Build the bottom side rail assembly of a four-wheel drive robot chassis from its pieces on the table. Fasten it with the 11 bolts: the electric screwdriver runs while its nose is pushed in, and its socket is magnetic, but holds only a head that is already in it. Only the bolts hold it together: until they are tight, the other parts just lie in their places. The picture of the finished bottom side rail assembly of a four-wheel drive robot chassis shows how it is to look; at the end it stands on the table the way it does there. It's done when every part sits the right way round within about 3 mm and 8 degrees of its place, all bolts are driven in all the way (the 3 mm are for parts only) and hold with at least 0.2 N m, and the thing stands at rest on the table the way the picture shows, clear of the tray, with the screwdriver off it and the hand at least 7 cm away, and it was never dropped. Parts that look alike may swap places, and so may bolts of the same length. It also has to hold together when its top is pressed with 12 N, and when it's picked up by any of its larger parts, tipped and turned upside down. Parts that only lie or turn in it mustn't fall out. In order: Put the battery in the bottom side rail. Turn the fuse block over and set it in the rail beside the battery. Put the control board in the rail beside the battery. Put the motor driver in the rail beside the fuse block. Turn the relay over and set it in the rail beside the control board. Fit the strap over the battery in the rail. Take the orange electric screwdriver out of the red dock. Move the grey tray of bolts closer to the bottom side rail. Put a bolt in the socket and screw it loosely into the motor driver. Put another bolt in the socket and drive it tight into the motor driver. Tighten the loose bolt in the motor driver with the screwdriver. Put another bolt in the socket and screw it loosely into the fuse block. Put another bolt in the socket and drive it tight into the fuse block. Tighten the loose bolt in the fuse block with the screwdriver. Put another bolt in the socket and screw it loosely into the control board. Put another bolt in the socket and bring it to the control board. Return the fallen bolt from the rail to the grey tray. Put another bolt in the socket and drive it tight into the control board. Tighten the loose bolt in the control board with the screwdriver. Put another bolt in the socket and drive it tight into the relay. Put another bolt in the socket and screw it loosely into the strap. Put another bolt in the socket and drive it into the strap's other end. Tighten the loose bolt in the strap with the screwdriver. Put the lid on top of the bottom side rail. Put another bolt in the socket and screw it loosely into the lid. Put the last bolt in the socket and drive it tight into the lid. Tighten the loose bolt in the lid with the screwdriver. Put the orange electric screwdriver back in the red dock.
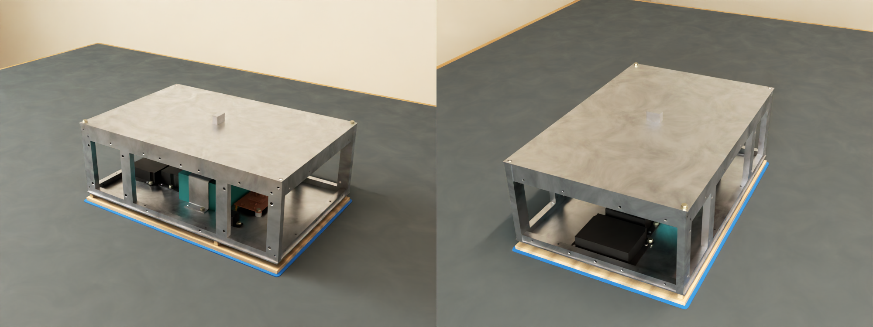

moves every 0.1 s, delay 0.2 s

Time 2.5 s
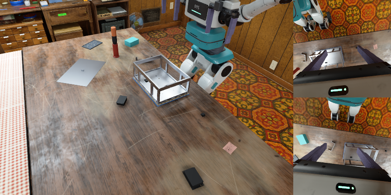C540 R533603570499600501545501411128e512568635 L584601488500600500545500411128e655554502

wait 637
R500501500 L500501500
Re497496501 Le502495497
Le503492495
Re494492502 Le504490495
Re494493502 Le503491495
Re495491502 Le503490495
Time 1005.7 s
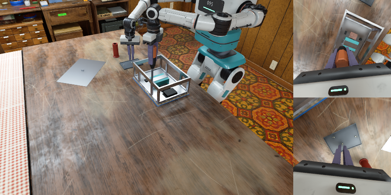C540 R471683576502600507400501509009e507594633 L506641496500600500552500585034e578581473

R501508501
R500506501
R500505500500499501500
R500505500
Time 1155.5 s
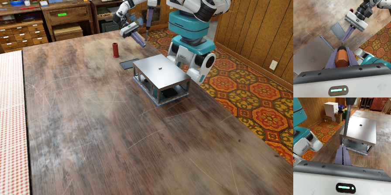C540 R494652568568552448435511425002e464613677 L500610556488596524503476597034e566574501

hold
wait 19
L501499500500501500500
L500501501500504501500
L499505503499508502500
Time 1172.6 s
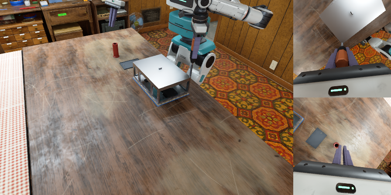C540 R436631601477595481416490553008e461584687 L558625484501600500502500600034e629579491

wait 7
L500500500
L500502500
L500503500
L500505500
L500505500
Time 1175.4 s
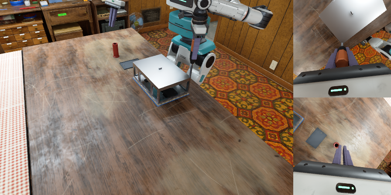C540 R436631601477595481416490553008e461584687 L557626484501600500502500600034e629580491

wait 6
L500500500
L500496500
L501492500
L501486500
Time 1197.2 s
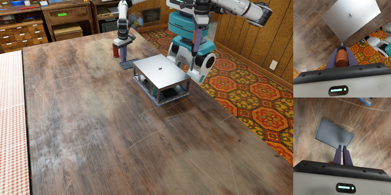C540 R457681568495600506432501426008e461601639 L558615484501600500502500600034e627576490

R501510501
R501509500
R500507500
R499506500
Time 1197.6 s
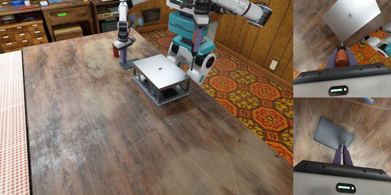C540 R457685568495600506432501427008e461603639 L558615484501600500502500600034e627576490

R499506500
hold
hold
hold
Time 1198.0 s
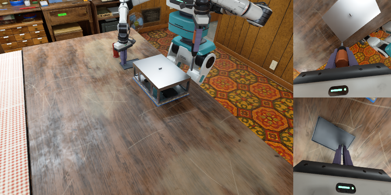C540 R457687568495600506432501427008e462604638 L558615484501600500502500600034e627576490

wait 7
R500502500500500500493
hold
hold
hold
hold
hold
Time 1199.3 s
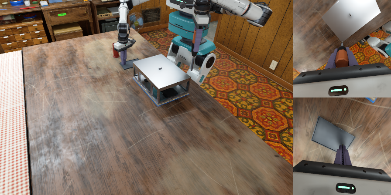C540 R457687568495600506432501427002e462604638 L558615484501600500502500600034e627576490

R500502501
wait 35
L499499501
R500499501 L496499504
R501496501 L492498509501500500500
R500491500 L486496517502500501500
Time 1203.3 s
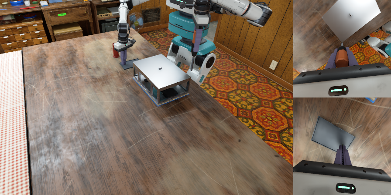C540 R457687568495600506432501427002e462604638 L558615484501600500502500600034e627576490

R500486499 L481495525502500502500
R503482500498500498500 L476496532503500502500
R508480500496501494500 L472497536504500502500
R517480500492501488500 L470496538504500502500
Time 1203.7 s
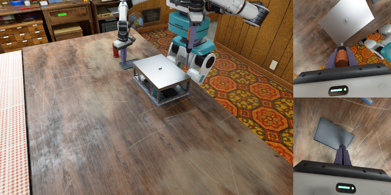C540 R458681568496600505432501427002e461602640 L549614495499600503502497600034e620575489

R525480500488500483500 L470496538503500502500
R530478500485501480500 L470495538504500502500e472492500
R533477499483501478500 L471495538504500502500
R534476499482501477500 L470495537504500502500
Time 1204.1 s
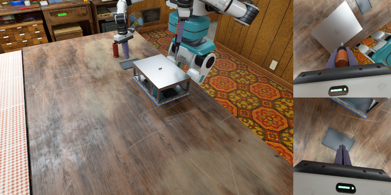C540 R466674568514599491432503427002e459602648 L538613509497600508502492600034e611574488

R534477500483501476500 L470496537504500503500
R533477499483501477500 L471496536504500503500
R531477499484500479500 L471496536504500502500
R526478500486500481500 L471495537504500502500
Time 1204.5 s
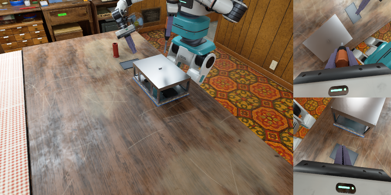C540 R482662567548580464432508427002e460608667 L524612527493599514503486599034e594571490

R521481500488500484500 L471495537504500502500e470493511
R517486500491501487500 L471496538504499503500
R513489500493500490500 L472497537504499503500
R508492501495500493500 L474497532503500502500
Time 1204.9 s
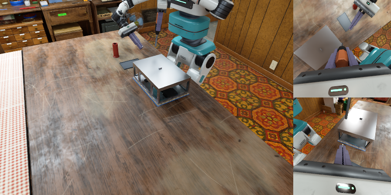C540 R491655567563560452434510426002e462612674 L512610542491598519503481598034e583569494

R505496501497500496500 L478498526503500502500
L484498518
L492498510501500501500
L497498504
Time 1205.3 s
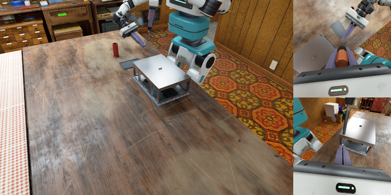C540 R494652567569551448435511425002e464615677 L501610556489597524503477597034e570567500

hold
hold
hold
hold
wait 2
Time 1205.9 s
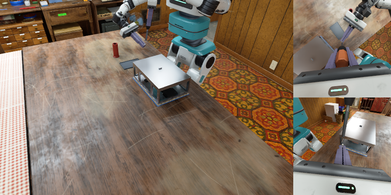C540 R494652567569551448435511425002e464615677 L500610557488596524503476597034e569567501

hold
hold
hold
hold
L500499500
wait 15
L500499500
L499502500500498500500
L498505501501495499500
L498510502502491498500
L497513503502488497500
L497511503501490497500
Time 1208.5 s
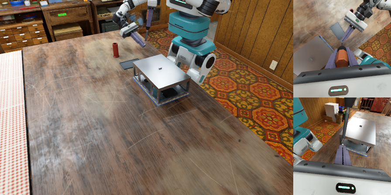C540 R494652567569551448435511425002e464615677 L500611557488596524498475597034e569568501

L498507502501494498500
R500499500
R500499500 L500500500500499500500
hold
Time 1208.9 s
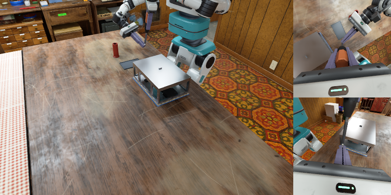C540 R494652567569551448435511425002e464615677 L499616558489596525485474595034e568570501

hold
hold
hold
hold
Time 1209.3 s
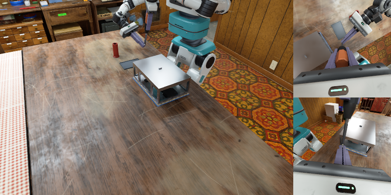C540 R494652567569551448435511425002e464615677 L499616558488596524484474595034e568570501

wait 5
L500500500
L500502500
L500502500499507502500
L500501500499513504500
L500500500501497499500
L501500500503477494500
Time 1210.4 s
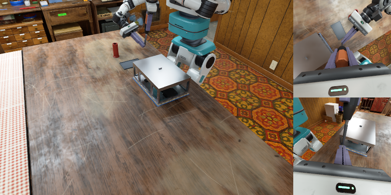C540 R494652567569551448435511425002e464615677 L499617558488596524491475596034e568570501

L500500501501492498500
L500499502497518505500
L499499502499507502500
L499500500502482495500
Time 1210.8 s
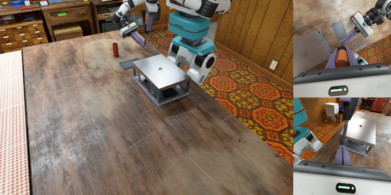C540 R494652567568552448435511425002e464615677 L499618558488596525484474595034e568570501

L499500499501494498500
L500500499498518505500
L500499499499506502500e501498499
L500499500502482496500
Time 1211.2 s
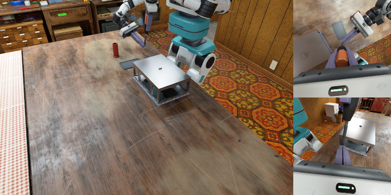C540 R494652567568551448435511425002e464615677 L498618558489596525485474595034e567570501

L500499500500494499500
L501500500497523506500
L500499500495540510500
L500499500494541511500
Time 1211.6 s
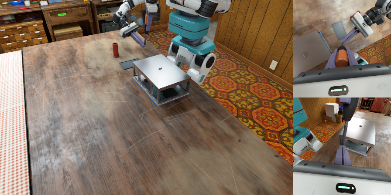C540 R494652567568551448435511425002e464615676 L498618558488596524486474595034e568570501

L500499500497522506500
L500499500500499500500
L500499500501492498500
hold
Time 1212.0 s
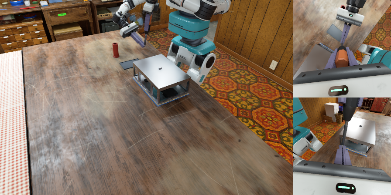C540 R494652567568551448435511425002e464615677 L498618558488596524529480594034e567573501

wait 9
R500500500500500500514
R500500500500500500508
hold
hold
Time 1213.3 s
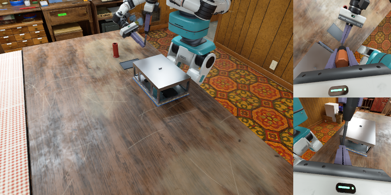C540 R494652567568551448435511425002e464615677 L498618558488596524523479595034e567572501

hold
hold
hold
hold
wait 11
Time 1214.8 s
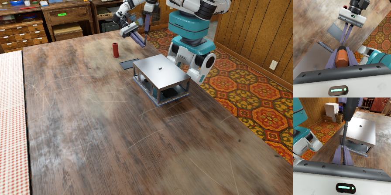C540 R494652567569551448435511425010e464615676 L498618558488596524523479595034e567572501

hold
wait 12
R498498502 L500497499
R494495505 L501494498
R488492509504503501500 L500490495
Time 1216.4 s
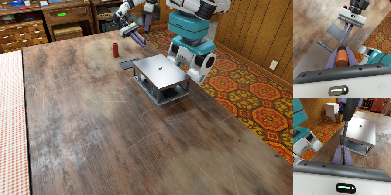C540 R494651568569551448435511425010e464615677 L498618558488596524523479595034e567572501

R481490513508507502500 L497489490498499499500
R473490517515512504500 L491493482496497498500
R466490519521518506500 L487498475495496497500
R461489520523523508500 L483500471494495496500
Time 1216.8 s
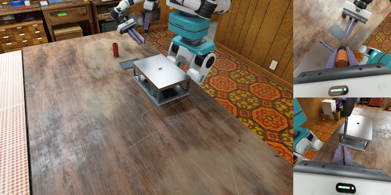C540 R486647573561560449427518434010e463608681 L497614554489597521521481596034e566570502

R459488522523525509500 L481499469494494496500
R457487524522528509500 L481499469493494496500
R456487525520529510503 L481500469493494497500
R456487525517530511503 L481500469493494497500
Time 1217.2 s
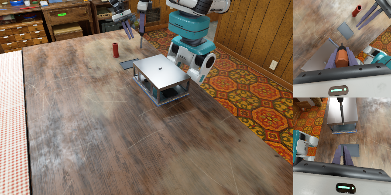C540 R468642583534583455407524473010e462596686 L489615540495599512512489599034e561567506

R456487526515531511503 L482500470492494497500
R458487526513531511503 L485504475494496497500
R460486524511529512503e499485499 L489509481495497498500
R467487519508524511503 L494514489
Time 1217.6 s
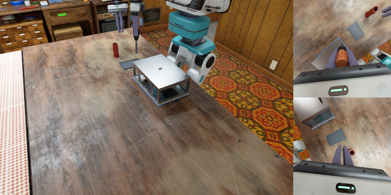C540 R451637593505594466402511516010e461590688 L482615529499600503504497600034e556565511

R475490515505519509503 L498514497
R483494510503514507496 L500512500
R490495506502508505500 L499506501
R496498503501504502500 L500503501
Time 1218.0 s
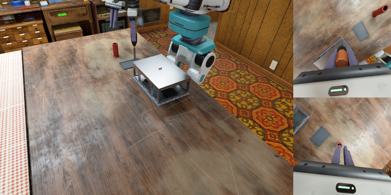C540 R437632601479596479414493551008e461585688 L479622525500600500502500600034e553567513

R499499501
hold
hold
hold
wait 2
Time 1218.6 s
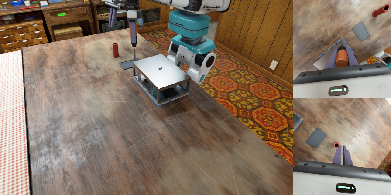C540 R436631602477595480416491553008e461585687 L479623525500600500502500600034e553568513

hold
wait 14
L497499501
L494500501
L496501501
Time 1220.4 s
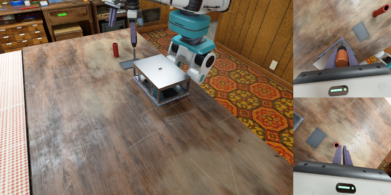C540 R436631602477595480416491553008e461585687 L479623525500600500502500600034e553568513

L499501500
L500501500
hold
L499500500
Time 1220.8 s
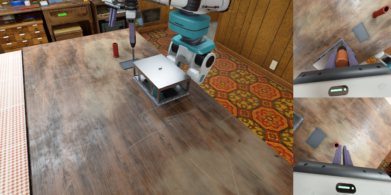C540 R436631602477595481416491553008e461585687 L478624525500600500502500600034e552568514

L499499501
L500499500
L500499499
hold
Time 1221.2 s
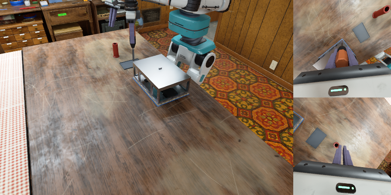C540 R436631602477595480416491553008e461585687 L477624526500600500502500600034e552568514

L500499499
L501499500
hold
hold
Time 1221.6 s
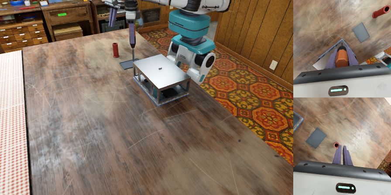C540 R436631602477595480416491553008e461585687 L478624525500600500502500600034e552568514

L500499501
hold
L500500500
hold
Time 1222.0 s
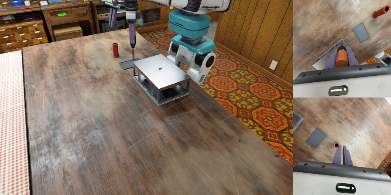C540 R436631602477595480416491553008e461585687 L478624525500600500502500600034e552568514

L500500500
L500500500
hold
hold
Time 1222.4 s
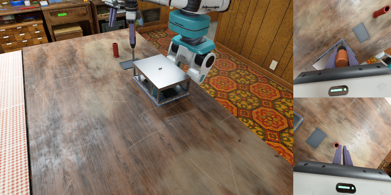C540 R436631602477595480416491553008e461585687 L478625525500600500502500600034e552569514

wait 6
L500499500
L500502500
L500504501
L500506500
L500507500
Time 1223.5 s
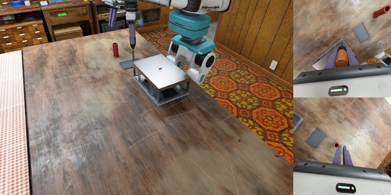C540 R436631602477595480416491553008e461585687 L478625525500600500502500600034e552569514

hold
hold
L500506500
hold
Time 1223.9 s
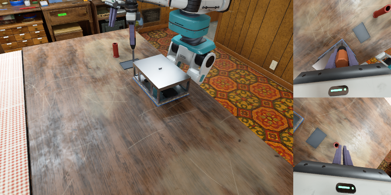C540 R436631602477595480416491553008e461585687 L478626526500600500502500600034e552569514

L500506500
hold
L500506499
L500507499
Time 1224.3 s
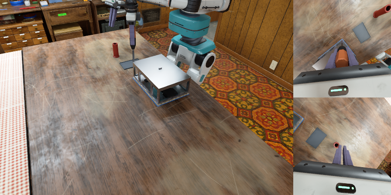C540 R436631602477595480416491553008e461585687 L478627526500600500502500600034e552569514

hold
L500507500
hold
hold
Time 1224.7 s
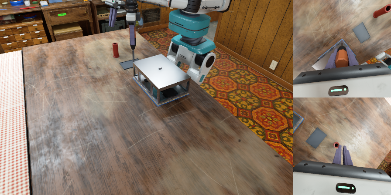C540 R436631602477595480416491553008e461585687 L478627526500600500502500600034e552570514

hold
L500507499
hold
hold
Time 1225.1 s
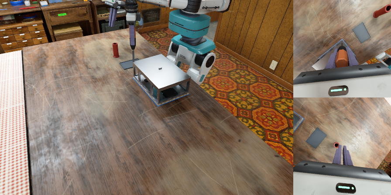C540 R436631602477595480416491553008e461585687 L478627526500600500502500600034e552570514

hold
hold
hold
hold
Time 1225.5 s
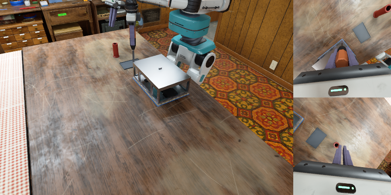C540 R436631602477595480416491553008e461585687 L478627526500600500502500600034e552570514

hold
L500507500
hold
hold
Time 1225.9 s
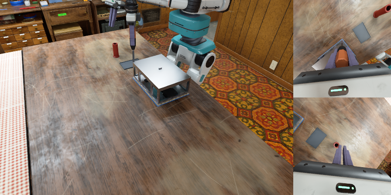C540 R436631602477595480416491553008e461585687 L478627526500600500502500600034e552570514

hold
hold
hold
hold
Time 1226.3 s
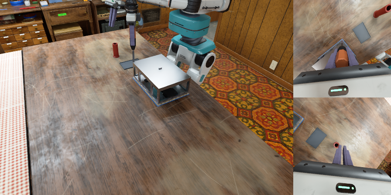C540 R436631602477595480416491553008e461585687 L478627526500600500502500600034e552570514

hold
hold
hold
L500507499
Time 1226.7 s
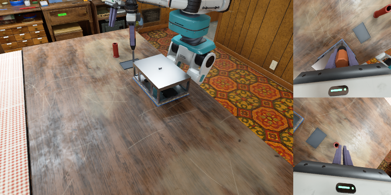C540 R436631602477595480416491553008e461585687 L478627526500600500502500600034e552570514

hold
hold
hold
hold
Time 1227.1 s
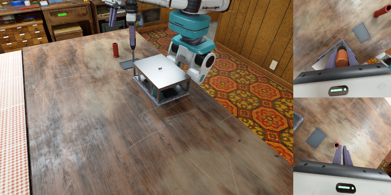C540 R436631602477595480416491553008e461585687 L478627526500600500502500600034e552570514

hold
hold
hold
hold
